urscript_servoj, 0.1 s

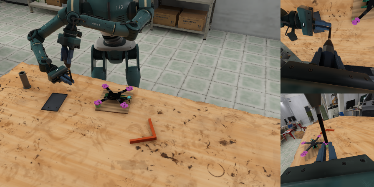R joints 6 61 -25 107 -40 27 -87, 477 -207 140, 57 80 -15, 81 -58 0, 10. L joints 88 -16 -67 66 60 -91 40, 490 -202 288, 36 -26 -89, 58 82 0, 34. Torso joints 357. Base. Camera 1518 139 905, -77 3 -63, 3 100 0
servoj([0.1039, 1.0583, -0.4292, 1.8723, -0.6994, 0.4781, -1.5168]) # right
rq_move(232) # right
servoj([1.5439, -0.2811, -1.1690, 1.1462, 1.0502, -1.5834, 0.7063]) # left
rq_move(175) # left
set_torso([0.357])
set_base([0.000, 0.000, 0.0000])

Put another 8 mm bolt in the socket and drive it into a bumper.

servoj([0.1031, 1.0584, -0.4287, 1.8728, -0.6993, 0.4776, -1.5173]) # right
rq_move(216) # right
servoj([1.5451, -0.2804, -1.1672, 1.1480, 1.0513, -1.5852, 0.7062]) # left
rq_move(255) # left
